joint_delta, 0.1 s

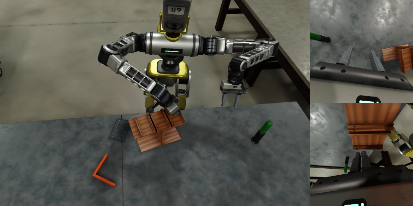R joints 115 18 -114 85 -39 62 105, 438 28 1024, -18 44 -88, -83 -55 -11, 6. L joints 134 74 -115 127 -90 81 52, 407 291 1063, 42 0 -91, 0 -100 0, 50. Torso joints 394. Base. Camera 1067 -77 1880, -62 0 -78, -4 100 3

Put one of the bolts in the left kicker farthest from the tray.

R494437484456520493591494 B500500500
